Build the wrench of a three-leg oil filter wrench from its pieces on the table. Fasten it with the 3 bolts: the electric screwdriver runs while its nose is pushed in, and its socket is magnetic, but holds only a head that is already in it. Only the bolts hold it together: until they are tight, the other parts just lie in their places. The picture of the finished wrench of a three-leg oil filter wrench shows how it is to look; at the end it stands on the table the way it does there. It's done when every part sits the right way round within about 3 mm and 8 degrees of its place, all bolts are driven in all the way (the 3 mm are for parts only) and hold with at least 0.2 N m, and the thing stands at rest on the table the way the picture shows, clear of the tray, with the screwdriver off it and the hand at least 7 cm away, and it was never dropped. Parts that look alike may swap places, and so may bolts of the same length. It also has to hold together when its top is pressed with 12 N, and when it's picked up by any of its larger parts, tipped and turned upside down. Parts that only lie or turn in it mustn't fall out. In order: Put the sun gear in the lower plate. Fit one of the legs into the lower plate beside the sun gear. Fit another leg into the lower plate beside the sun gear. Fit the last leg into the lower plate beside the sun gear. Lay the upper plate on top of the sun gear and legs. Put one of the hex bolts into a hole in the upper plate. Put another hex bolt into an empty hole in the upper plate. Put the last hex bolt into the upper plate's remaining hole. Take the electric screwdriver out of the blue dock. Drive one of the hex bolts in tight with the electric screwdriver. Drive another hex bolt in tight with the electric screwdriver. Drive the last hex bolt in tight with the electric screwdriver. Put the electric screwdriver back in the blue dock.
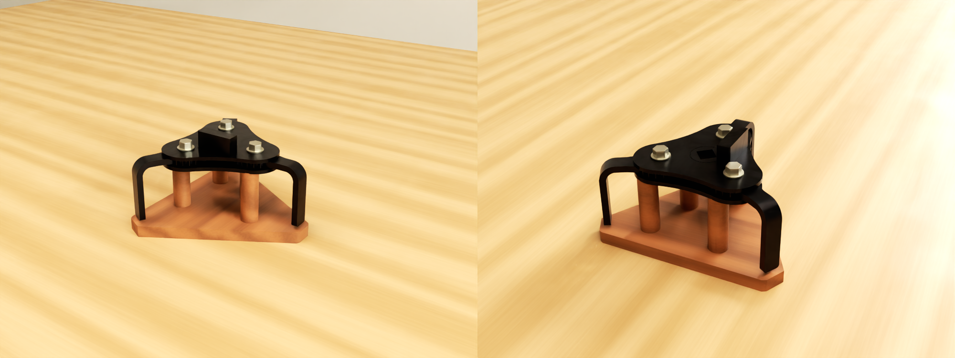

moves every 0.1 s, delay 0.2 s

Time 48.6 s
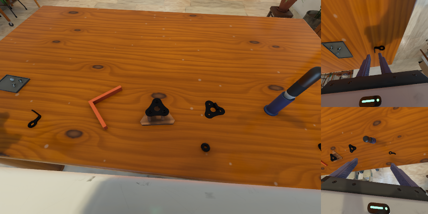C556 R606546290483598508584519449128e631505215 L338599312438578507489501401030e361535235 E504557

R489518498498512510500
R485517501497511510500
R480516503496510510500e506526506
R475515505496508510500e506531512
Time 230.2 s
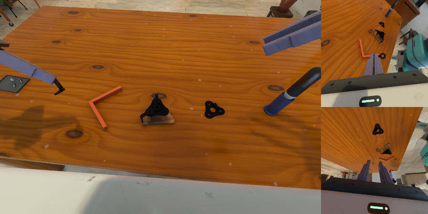C557 R554550323430567523454481413032e634520239 L428575318577564494546439436003e364528249 E504557

R472496505494506518500 L542486510474478489500
R473496505494505518500 L544486509474479489500
R473496505493504518500 L546486507473480488500e504495508
R472496506493503518500e497507511 L548485508472482487500
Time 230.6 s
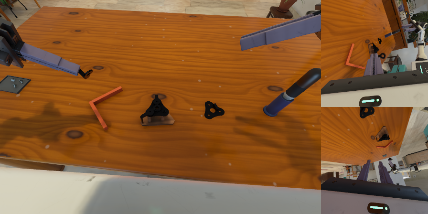C557 R542549325416548524454460421032e634523241 L448569322587549500549415482003e365528252 E504557

R471497507493502517500 L550483510472483487500
R471498506494502515500 L551484510473485487500
R472499506495502513500 L551485510475487488500
R474500505496501509500 L550485510477490489500
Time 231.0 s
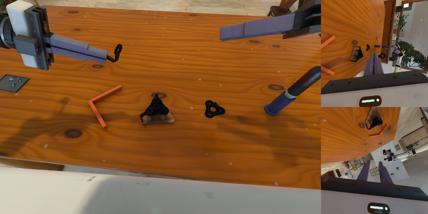C557 R529546328407528524464440428032e632525248 L470560325594533507529410532003e368523260 E504557

R477501505497500506500 L549485509480492490500
R482501504 L548485509485493492500
R485502504 L543486507490495494500e519494526
R486502503 L532489505495498497500
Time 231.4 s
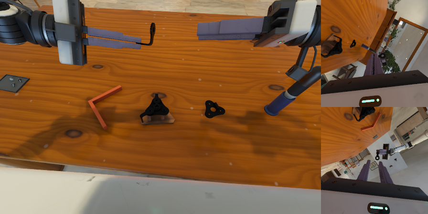C557 R518546330404518523471432433032e629527255 L493552329597521511509423563003e376521272 E504557

R487503504 L520493503
R487503503 L509497502500500499500
R489501503
R490501502
